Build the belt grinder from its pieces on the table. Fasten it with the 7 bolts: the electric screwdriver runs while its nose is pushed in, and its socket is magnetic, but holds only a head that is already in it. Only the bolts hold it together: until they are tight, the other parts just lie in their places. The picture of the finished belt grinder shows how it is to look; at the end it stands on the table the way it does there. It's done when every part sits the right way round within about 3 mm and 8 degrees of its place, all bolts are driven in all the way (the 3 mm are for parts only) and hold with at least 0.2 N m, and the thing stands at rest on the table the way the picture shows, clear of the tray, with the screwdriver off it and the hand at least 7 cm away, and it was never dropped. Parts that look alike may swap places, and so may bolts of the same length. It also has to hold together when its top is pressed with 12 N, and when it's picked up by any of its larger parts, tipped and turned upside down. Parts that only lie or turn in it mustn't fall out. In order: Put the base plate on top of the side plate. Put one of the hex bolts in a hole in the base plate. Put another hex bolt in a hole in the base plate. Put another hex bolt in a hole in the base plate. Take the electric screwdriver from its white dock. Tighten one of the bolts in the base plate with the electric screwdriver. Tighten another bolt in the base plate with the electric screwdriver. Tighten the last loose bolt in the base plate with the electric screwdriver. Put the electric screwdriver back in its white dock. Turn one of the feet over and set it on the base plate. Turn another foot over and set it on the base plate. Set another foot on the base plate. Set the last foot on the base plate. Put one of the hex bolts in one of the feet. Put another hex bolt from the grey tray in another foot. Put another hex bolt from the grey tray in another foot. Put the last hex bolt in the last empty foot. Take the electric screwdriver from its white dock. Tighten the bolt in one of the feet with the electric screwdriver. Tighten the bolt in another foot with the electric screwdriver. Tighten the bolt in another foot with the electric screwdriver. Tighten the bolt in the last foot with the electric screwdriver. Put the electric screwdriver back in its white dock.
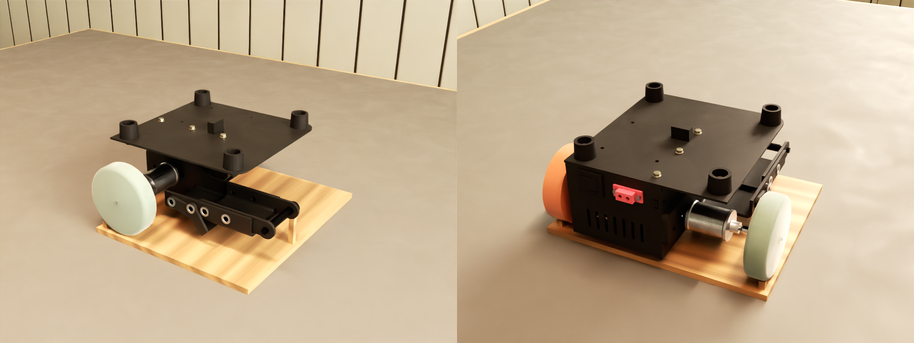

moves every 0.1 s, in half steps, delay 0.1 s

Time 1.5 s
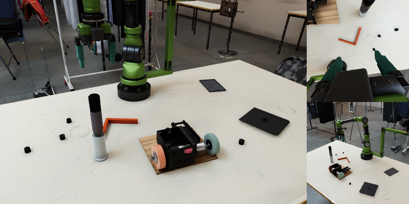C529 R454572444500600500411500454094e477510518

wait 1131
R508502499502498500500
R520504497502494500492
R538510494504486499500
R558516493508480499483
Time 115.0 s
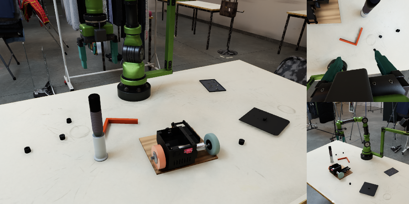C529 R457573443500600501413501451094e477510518

R576522495512474498500
R590526495514470498479
R598526496514468498500
R599524498512468498491
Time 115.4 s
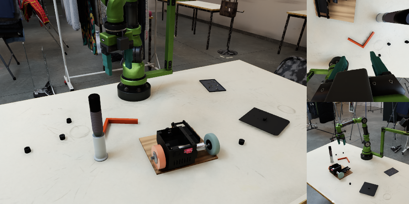C529 R475578442500599511425507435069e478510514

R597524498510466499500
R597526498510466497491
R599526499510468497500
R601526501510468499492
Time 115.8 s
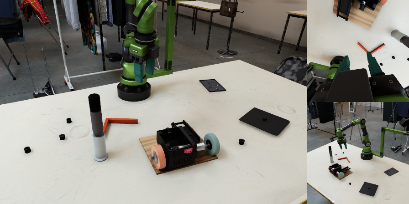C529 R496584441497598519444514419051e480511506

R599526501508468499500
R597528502506468497491
R596528504505468495500
R596530504506470497494
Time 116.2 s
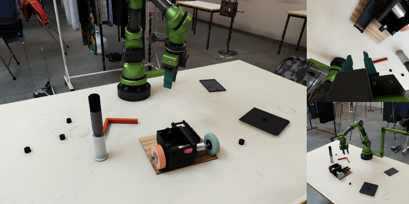C529 R516589442493597523462519409034e485515496

R596530504504470497500
R596530504503470495496
R598530506503470495500
R598532510504470497500
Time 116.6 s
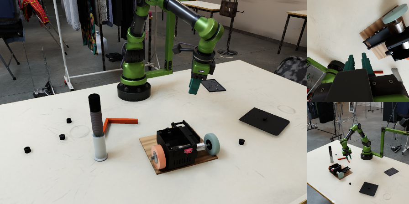C529 R537595443490596525485523404024e494521486

R597532514502472498500
R595534514499472496500
R593536515499470494500
R591538515499472496500
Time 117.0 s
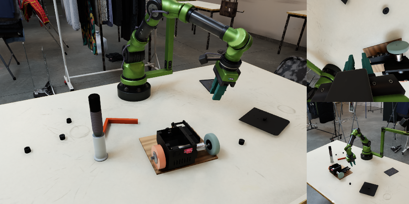C529 R558602445486596524507525403024e506530478

R589538515497472494500
R591536515495472493500
R591536517495472493500
R590540519493472491500
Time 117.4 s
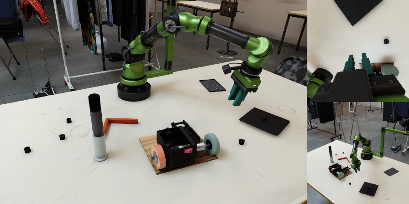C529 R581612449485597518532522408024e521542476

R592542519492472489500
R594540520492472487500
R593540525490472485500
R591540525487472484500
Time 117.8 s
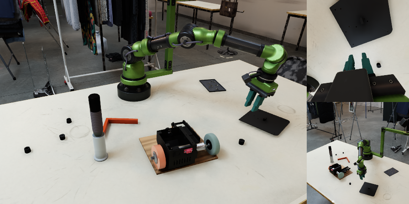C529 R601621454489599510552515416024e535556480

R580536522490474485500
R567530518490478487500
R548522513492486489500
R532512509495490493500e520546523
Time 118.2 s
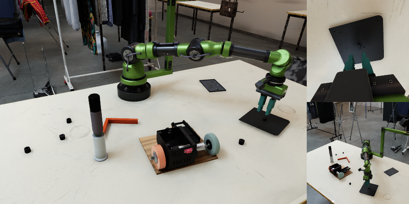C529 R617628460497600502567503426024e546571488

R517504504
hold
hold
R500500500500500500500
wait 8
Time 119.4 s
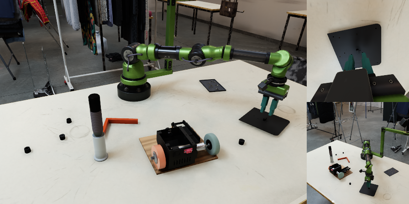C529 R620629461500600500570500428024e549578491

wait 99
R500504500
R502510500e497492494
R502518502
R501526504
R501532506500500498500
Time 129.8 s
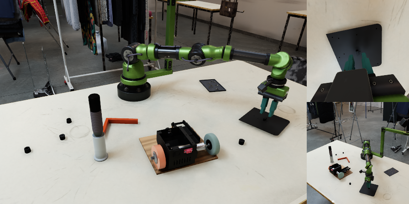C529 R620631461500600500570500428024e549578491

R500528502
R502520500
R502514500
R500506500
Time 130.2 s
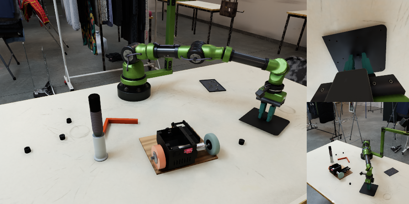C529 R620637461500600500570500428024e547575489

hold
hold
R500500500
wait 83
R500500500500500500476
hold
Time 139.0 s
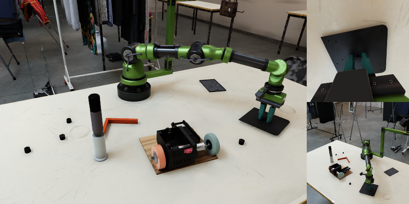C529 R620638461501600500570499428024e547575489

hold
hold
hold
hold
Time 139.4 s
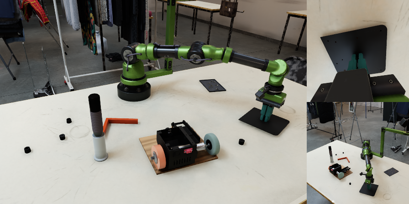C529 R620638461501600500570499428007e547575489

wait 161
R500498500
R500494500
R498486498500502500500
R497476496500504500500
R493470491500512502500
R486466486500520502500
R477468479499532504500
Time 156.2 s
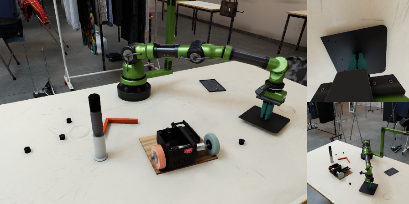C529 R619635461500600500566500425007e547574489

R468474472499542506500
R461476471501548506500
R457476468501550506500
R455478466501550506500
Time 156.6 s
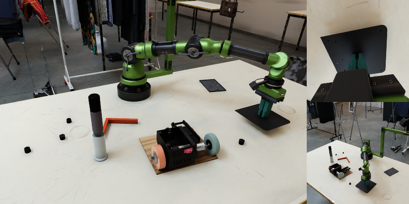C529 R614630456497600500546502411007e543567485

R455480468499550504500e470468474
R455480470499552504500
R455480472499552504500
R453482473499552504500
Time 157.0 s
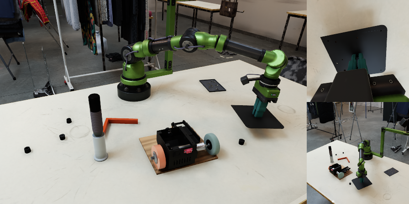C529 R603625448493600502503502400007e537559480

R453482473499550504500
R453480473500550502500
R453480473498550502500
R453480473496550503500
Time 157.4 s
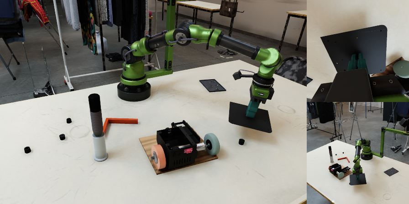C529 R593621442492600504464501407007e530552477

R454480476498548502500
R452478475498548500500
R451478473496550501500
R454480475494550501500
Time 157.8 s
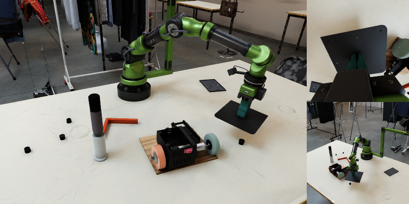C529 R584618437492600505436499423007e523545476

R456480476496548501500
R454480476496548501500
R452482475494548501500
R452482477494550501500
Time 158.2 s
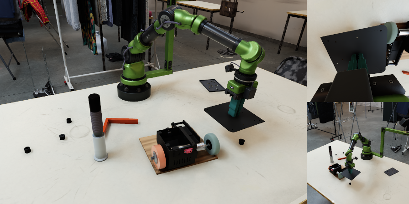C529 R572613431494600504410496457007e516538476

R450482475494550501500
R450484477496548501500
R450486477496548501500
R452488477494550501500
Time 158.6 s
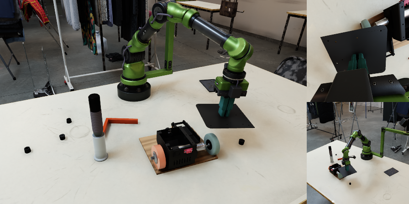C529 R561610425495600502400495494007e511533478

R450492477496550499500
R450494477496550499500e474486500
R450494479496550499500
R451496481498548498500
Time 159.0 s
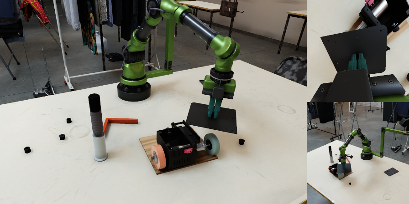C529 R550609420496600500406496532007e506530479

R451500481498550498500
R451504481498550498500
R449506481500550498500
R449508481500548498500
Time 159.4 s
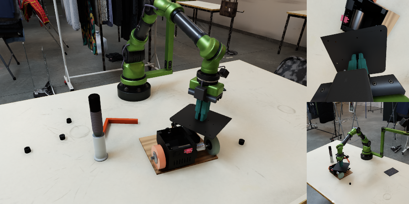C529 R541609417497600499422498562007e502527479

R451510483500548498500
R456510486500544498500
R462508489500538498500
R473504492498526498500
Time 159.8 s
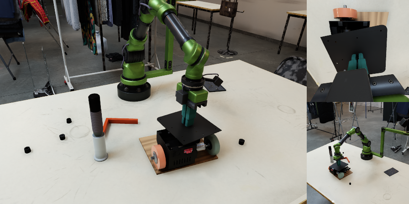C529 R529612413499600500453499588007e499527479

R483502494498516498500
R492500499500508500500
hold
hold
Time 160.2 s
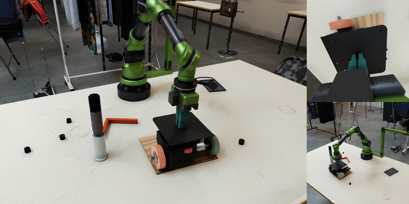C529 R524613412500600500466500594007e498526479

R500498500500500500500
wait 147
R500500500
R500504500
R500508502
R501510504
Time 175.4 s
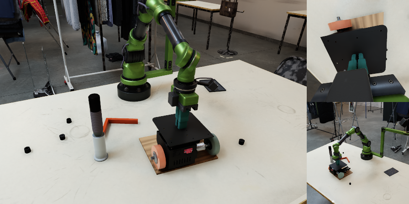C529 R524613412499600500467500594007e498527479

R500512502
R500510500
R498508500
R498504500
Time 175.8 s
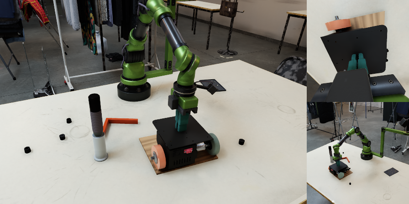C529 R524616412499600500467500594007e498527478

R500502500
hold
hold
hold
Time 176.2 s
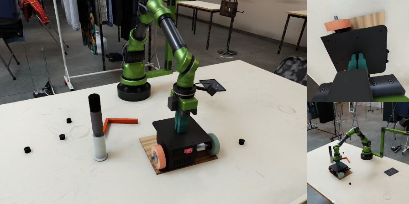C529 R524617412499600500467500594007e499527478

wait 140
R500500500500500500514
R500500500500500500513
hold
hold
hold
hold
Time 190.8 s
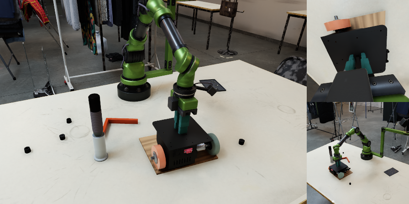C529 R524617412499600500467500594020e499527478

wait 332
R500498500
R500494500
R500486502
R503478508500502502500
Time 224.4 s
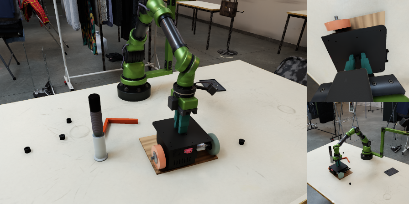C529 R524616412499600500467500594020e498527478

R511472517503504504503
R523470531505506505500
R536472549505508509500
R544478566506510515500
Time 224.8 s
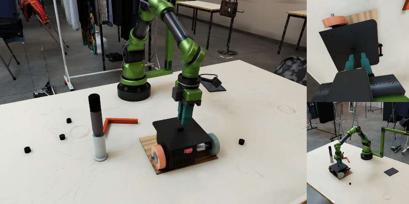C529 R527611416497600502469497595020e499525481

R550486580509512517497
R553488587509514519500
R554490589507514521492
R553496587507514521500
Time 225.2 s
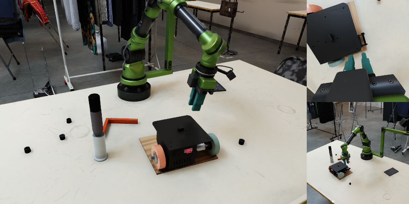C529 R539607435483598509480488597023e506523489

R551502585505514521500
R552506589505512521500
R550508592505512521500
R548512590504512524500
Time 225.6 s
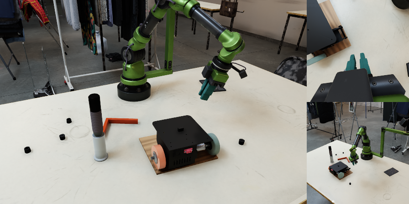C529 R550607454468594515493482598015e514524494

R548516590504512524497e544524512
R547518588501512522500
R547518586501512520500
R545520588501512520500
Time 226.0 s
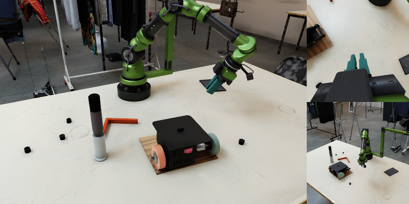C529 R561611474454587519505481598012e524529498

R543520589499512520500
R540518591499512520500
R538516591499512518500
R540516593497512519500
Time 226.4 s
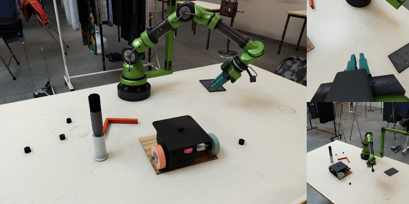C529 R569614491444580523516483597012e535537503

R540518595497512519500
R540518595496512517500
R540518595496514515500
R541520597496514515500e536560523
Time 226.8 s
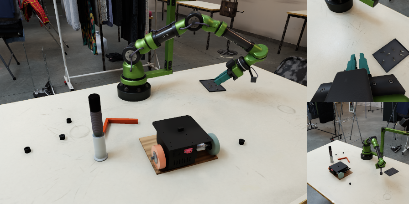C529 R579619515435571527528489595012e544547511

R539522599496514515500e533568517
R535524600496514513500e531572520
R530522595496514511500e526570524
R524520581497512508500
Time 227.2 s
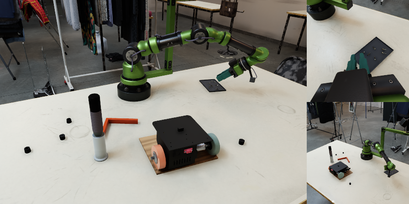C529 R587624537431565531538496592012e552562516

R518516564497510507500e515558522
R510510543499508504500
R505504523500504502500
R503500510500502502500
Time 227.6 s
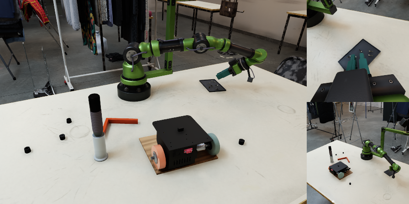C529 R590626549430562535544500590012e555574521

R502500502
hold
hold
hold
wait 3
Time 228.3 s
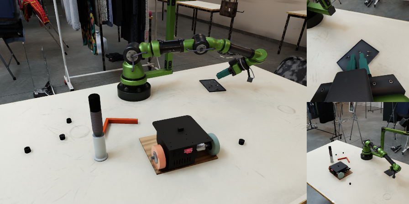C529 R591626550430562535545500589012e556575522

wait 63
R500508500
R500516500
R498530500
R500542500
R500540500
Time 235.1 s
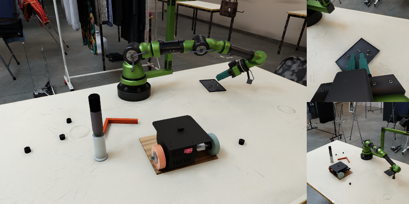C529 R591630550430562535545500589012e556577522

R500532500
R500520500
R500508500
hold
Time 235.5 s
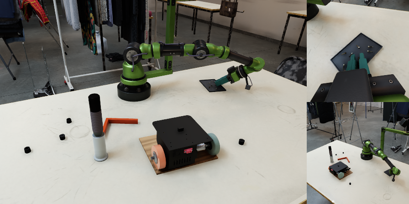C529 R590637550429561535545501589012e556582522

R500500500
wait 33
R500500500500500500488
hold
hold
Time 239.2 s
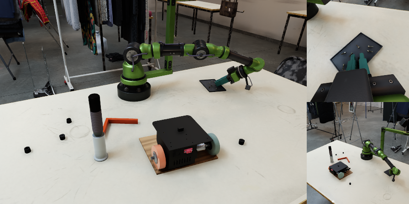C529 R591637550430562535545500589012e556582522

hold
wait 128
R500498500
R500496498
R500490498
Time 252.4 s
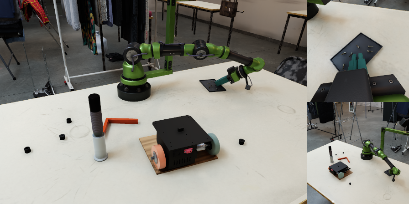C529 R591637550430562535545500589006e556582522

R500484498
R499478490502498498500
R499474478
R498472462503498495500
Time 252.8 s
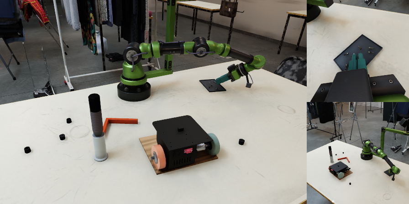C529 R590633548430562535544499590006e556578521

R496474446505494491500e490458457
R493476428506492489500
R489478415508492487500
R486480407508492485500
